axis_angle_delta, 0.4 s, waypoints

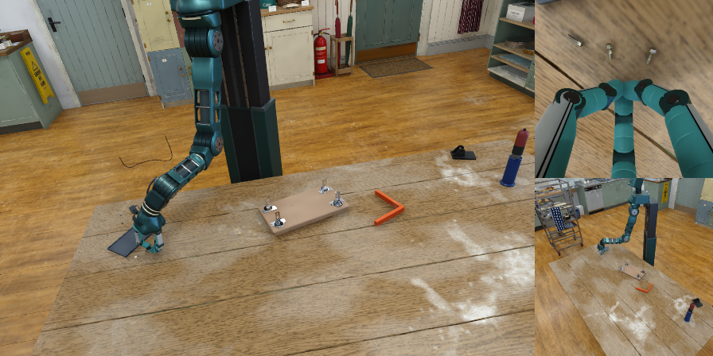R 509 -59 27, 7 -8 -99, -69 72 -11, 0, tips 0 -8 153, 5 3 152, -5 3 153. Base. Camera 1107 736 870, -72 -40 -56, -41 90 -11

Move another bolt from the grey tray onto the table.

position: 0.0 0.0 -1.0; rotation: 0.79 0.26 0.56 0.4; gripper: 0.6; thumb: 0.0 1.6 -0.8; index: -1.6 -0.9 -1.1; middle: 1.7 -1.0 -1.2
